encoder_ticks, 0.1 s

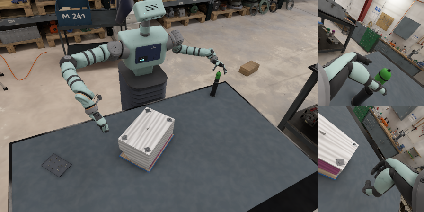R joints 61 90 -56 86 119 -58 5, 540 -444 272, 0 0 -100, 94 34 0, 12, tips 14 23 91, 14 57 91, 6 37 62. L joints -37 26 51 111 126 -56 37, 246 539 209, 74 -63 -24, -63 -77 11, 79, tips 13 6 105, 18 -83 106, 3 -87 105. Torso joints 267. Base. Camera 1303 -532 1151, -64 34 -69, 43 90 5
2738,3072,1413,3029,3403,1386,2104,12,14,23,91,14,57,91,6,37,62,1631,2343,2630,3308,3482,1413,2472,79,13,6,105,18,-83,106,3,-87,105,267,0,0,2048

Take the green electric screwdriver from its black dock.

2738,3072,1413,3029,3403,1386,2104,12,14,23,91,14,57,91,6,37,62,1657,2314,2611,3264,3486,1395,2416,49,13,-19,107,17,-69,108,3,-78,105,267,0,0,2048
